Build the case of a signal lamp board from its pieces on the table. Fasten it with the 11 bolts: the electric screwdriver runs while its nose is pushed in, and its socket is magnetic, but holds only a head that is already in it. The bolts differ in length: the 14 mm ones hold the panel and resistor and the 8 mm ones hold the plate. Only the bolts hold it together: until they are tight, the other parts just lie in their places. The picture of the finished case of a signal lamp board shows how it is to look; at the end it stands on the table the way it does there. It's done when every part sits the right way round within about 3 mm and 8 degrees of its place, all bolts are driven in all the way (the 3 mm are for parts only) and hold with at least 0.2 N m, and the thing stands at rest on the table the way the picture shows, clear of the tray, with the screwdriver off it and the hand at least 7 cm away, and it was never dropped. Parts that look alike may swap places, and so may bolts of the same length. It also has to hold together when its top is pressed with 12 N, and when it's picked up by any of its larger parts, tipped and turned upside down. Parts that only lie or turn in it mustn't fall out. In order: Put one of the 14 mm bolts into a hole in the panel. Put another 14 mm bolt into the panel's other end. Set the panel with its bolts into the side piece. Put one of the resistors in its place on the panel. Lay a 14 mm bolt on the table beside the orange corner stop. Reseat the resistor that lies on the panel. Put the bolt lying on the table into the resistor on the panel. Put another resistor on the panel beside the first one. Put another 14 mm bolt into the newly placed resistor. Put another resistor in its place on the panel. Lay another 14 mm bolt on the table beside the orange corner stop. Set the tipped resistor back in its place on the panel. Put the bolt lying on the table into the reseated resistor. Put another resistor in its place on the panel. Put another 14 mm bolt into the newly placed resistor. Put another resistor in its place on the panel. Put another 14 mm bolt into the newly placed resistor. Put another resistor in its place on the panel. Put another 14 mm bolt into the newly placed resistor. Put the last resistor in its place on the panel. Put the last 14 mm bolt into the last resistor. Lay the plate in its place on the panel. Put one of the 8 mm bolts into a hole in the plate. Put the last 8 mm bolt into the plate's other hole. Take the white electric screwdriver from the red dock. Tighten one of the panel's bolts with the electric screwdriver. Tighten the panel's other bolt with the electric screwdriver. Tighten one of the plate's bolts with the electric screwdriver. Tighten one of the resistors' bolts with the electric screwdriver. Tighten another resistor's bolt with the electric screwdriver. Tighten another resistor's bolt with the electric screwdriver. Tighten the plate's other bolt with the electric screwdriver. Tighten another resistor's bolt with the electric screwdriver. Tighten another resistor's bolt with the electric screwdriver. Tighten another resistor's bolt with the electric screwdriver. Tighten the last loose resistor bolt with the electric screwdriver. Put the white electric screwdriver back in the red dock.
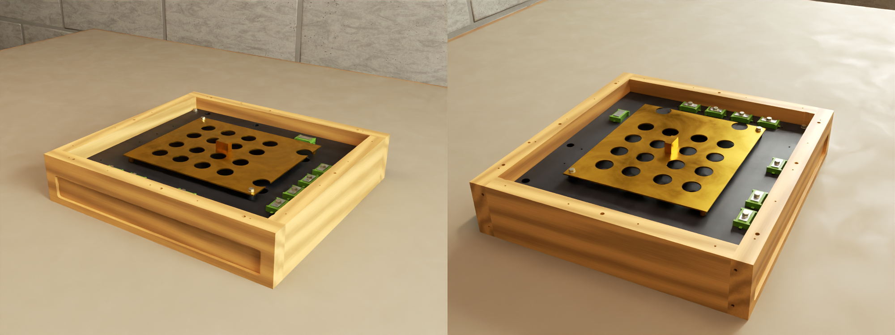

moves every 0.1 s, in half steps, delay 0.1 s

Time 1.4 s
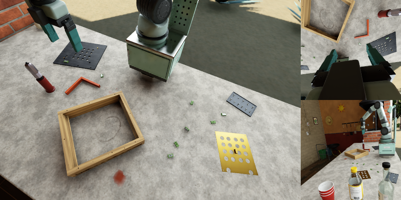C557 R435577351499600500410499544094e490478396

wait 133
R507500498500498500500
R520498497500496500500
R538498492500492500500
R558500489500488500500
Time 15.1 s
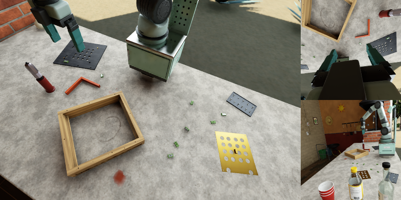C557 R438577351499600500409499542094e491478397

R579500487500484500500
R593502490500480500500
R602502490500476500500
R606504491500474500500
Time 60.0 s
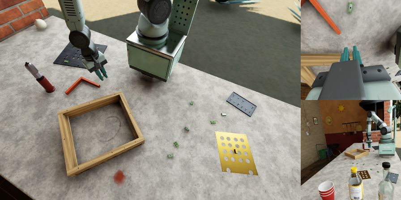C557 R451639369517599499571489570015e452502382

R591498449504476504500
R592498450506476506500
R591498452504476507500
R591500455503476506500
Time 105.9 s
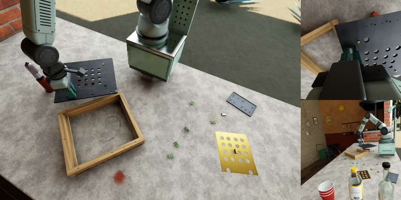C557 R423631335501600501475499597015e452507373

R524500426500490500500
R521502426501490499500
R521502423503490500500
R521504423503490500500
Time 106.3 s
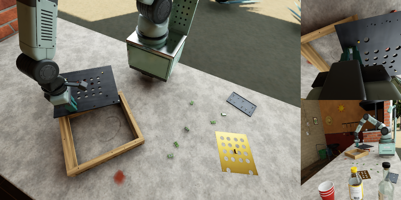C557 R428632318501600502468499595015e456511364

R519504426501490501500
R517506422500492500500
R516508426500492500500
R516514426501490501500
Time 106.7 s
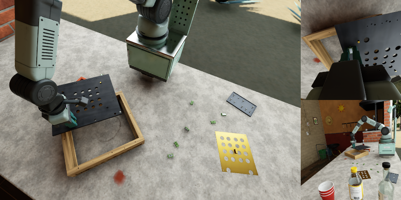C557 R432633301500600502461499592015e459517354

R512518430501492501500
R509518448501494499500
R507516467
R503510483501498501500
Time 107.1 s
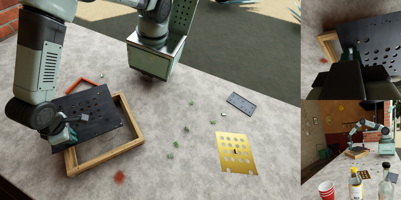C557 R435637288500600502456498590015e460527346

R501504493
hold
R500498500
R500498500
hold
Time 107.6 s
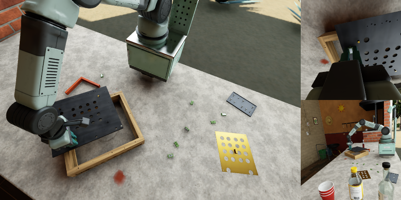C557 R435638286500600502456498590015e461530344

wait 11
R507496498
R517490491499500499500
R527484484496500499500
R534480482494500500500
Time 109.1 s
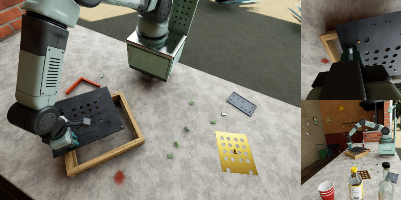C557 R437638285500600501456499590015e461529344

R539478480492500500500
R539480480493500499500
R538480478493500499500
R536482480493500499500
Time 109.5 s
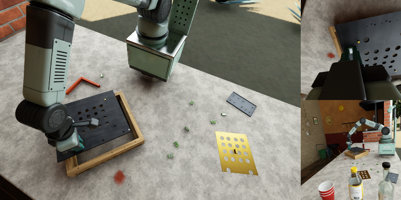C557 R445634280501600494456506590015e465524344

R529492484494500500500
R517506491
R506510497501500499500
R501504501501500499500
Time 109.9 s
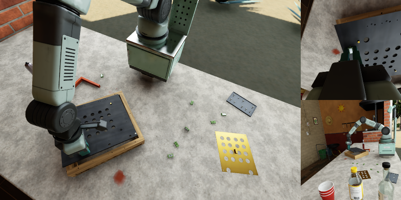C557 R451632277501599488456511589015e468522344

hold
hold
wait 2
R500500500
R500504500e493504502
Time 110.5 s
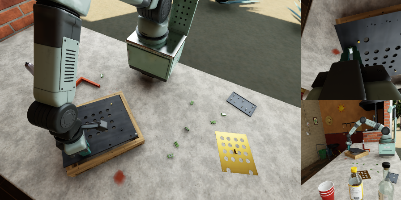C557 R451633277501599488456511589015e468522344

R499508501
R499508501
R501508501
R503506503
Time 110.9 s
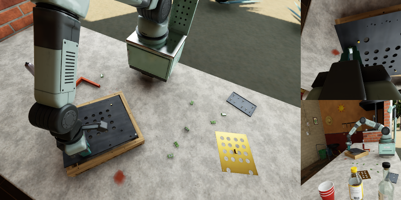C557 R451635277501599488456511589015e466524344

R503506503
R506502503
R507502504
R506504503
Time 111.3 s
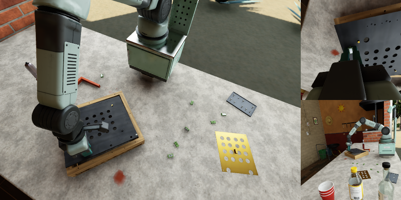C557 R452636277501599488456511589015e467524344

R503506503503500497500
R501506501
R499508501503500497500
R499508499503500497500
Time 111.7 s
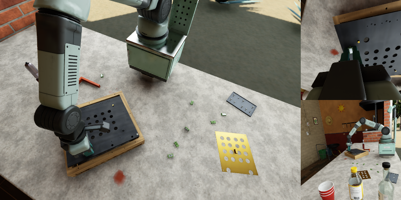C557 R452637278503599488456511589015e466525343

R499506499503502497500
hold
hold
hold
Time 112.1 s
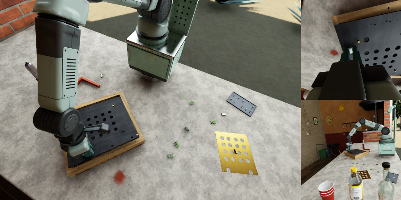C557 R452639277504599489456512589015e465527343

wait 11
R499502501
R499506501503500500500
R499508501504500499500
R497508503
R496508504503500500500
